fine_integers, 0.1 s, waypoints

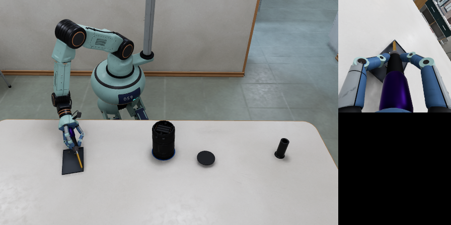R 311 -427 58, 89 -13 -44, -5 -98 18, 22, tips 0 -19 146, 17 11 146, -15 9 146. Base. Camera 1341 -573 1109, -62 41 -66, 54 84 1
31127,-42696,5793,25236,713,15537,2152,0,-1865,14581,1662,1077,14599,-1527,921,14563,0,0,0

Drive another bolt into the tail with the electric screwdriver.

31438,-42171,9730,26420,1318,13538,2409,100,1233,12666,-2139,-1523,10799,1870,-990,11762,-7,11,-3
